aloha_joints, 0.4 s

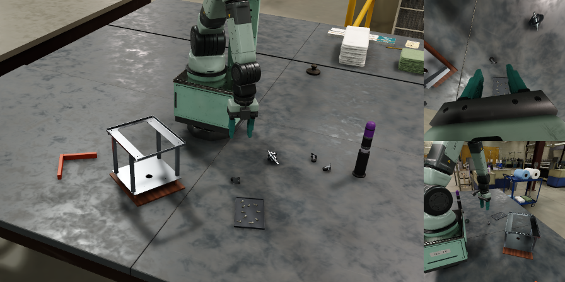R joints -37 28 7 129 -9 24 19, 269 215 182, 0 -1 -100, -53 85 -1, 52. Camera 1627 648 1026, -79 -31 -53, -39 92 4
[-0.638, 0.483, 0.124, 2.252, -0.154, 0.420, 0.327, 0.55]

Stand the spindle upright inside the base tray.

[-0.885, 0.595, 0.111, 2.264, -0.226, 0.291, 0.414, 0.55]
